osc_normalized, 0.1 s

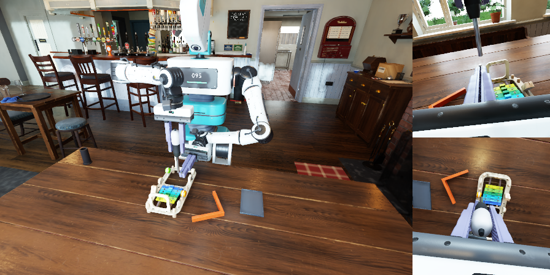R 497 9 278, 0 0 -100, -1 -100 0, 34. L 467 17 141, 98 -12 -18, -12 -99 0, 2. Base. Camera 1101 245 644, -88 -18 -45, -20 98 1

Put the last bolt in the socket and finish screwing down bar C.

[-0.017, -0.002, -0.018, 0.000, 0.000, 0.000, 0.62, 0.000, 0.000, 0.000, 0.000, 0.000, 0.000, 1.00, 0.000, 0.000, 0.000]
